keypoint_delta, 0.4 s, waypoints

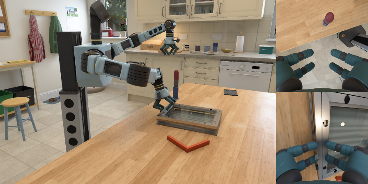R 161 450 1139, 29 95 -14, 85 -32 -42, 15, tips 19 -16 108, 19 15 109, -19 15 109, -19 -16 108. L 230 184 1574, 0 100 0, -79 0 -61, 35, tips 19 26 110, 19 -25 110, -19 -25 110, -19 25 110. Base. Camera 485, 0 28 96, 100 1 0

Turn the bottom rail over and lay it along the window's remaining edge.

R500502500512495493488504505t500504498i500490492m500490493r500508495 L500500500496500497504500502t500499500i500500500m500500500r500501500
